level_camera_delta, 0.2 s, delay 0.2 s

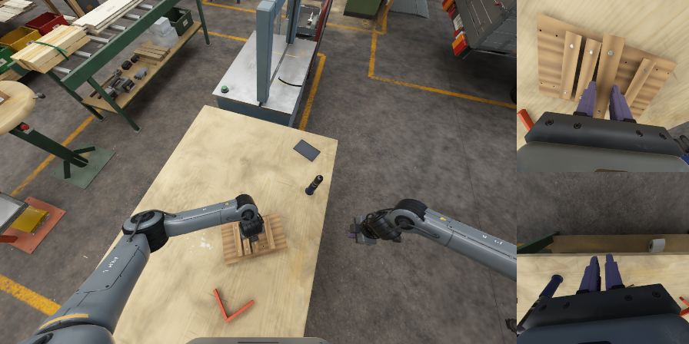R 390 760 84, -1 100 0, -16 0 -99, 14. L -28 838 94, -1 100 0, 95 1 32, 28. Base. Head 0 64. Camera 928, 0 90 44, 100 0 0

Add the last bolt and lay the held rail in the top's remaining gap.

R500500501 L500500501500500500472 B498499432 E501500
